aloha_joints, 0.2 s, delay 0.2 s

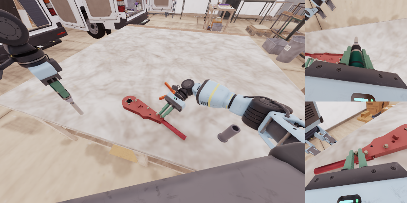R joints 92 36 -80 70 139 -81 79, 493 -119 59, -46 80 -40, 87 50 0, 13. L joints 136 47 -96 93 102 -96 -2, 541 279 247, 0 0 -100, 74 68 0, 30. Torso joints 380. Base. Head -10 49. Camera 201 -13 519, 64 -11 -76, -17 -98 0
[2.367, 0.825, -1.675, 1.623, 1.772, -1.670, -0.030, 0.27, 1.599, 0.633, -1.397, 1.214, 2.433, -1.422, 1.373, 0.12, 0.380, 0.000, 0.000, 0.000, -0.176, 0.857]

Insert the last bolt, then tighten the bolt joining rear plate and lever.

[2.368, 0.825, -1.674, 1.622, 1.773, -1.671, -0.030, 0.00, 1.592, 0.629, -1.397, 1.206, 2.429, -1.421, 1.366, 0.00, 0.380, 0.000, 0.000, 0.000, -0.175, 0.857]
